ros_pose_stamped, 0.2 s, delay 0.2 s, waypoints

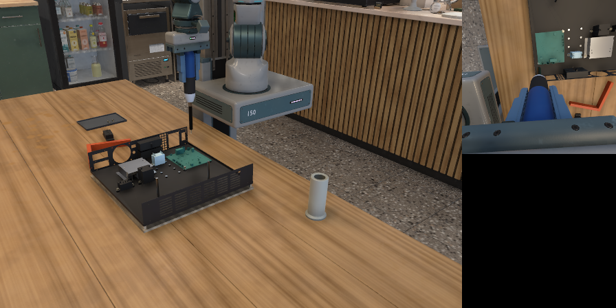R 173 -293 999, 0 -1 -100, 2 -100 1, 32. Base. Camera 1146 -868 1304, -72 54 -43, 59 80 0
pose: {position: {x: 0.1726, y: -0.2932, z: 0.9991}, orientation: {x: 1.000, y: 0.010, z: 0.002, w: 0.004}}
gripper: {position: 0.0320}
base: {forward: 0.0000, left: 0.0000, turn_left: 0.000}

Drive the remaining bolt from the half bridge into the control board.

pose: {position: {x: 0.1731, y: -0.2929, z: 0.9801}, orientation: {x: 1.000, y: 0.011, z: 0.003, w: 0.002}}
gripper: {position: 0.0000}
base: {forward: 0.0000, left: -0.0001, turn_left: -0.001}
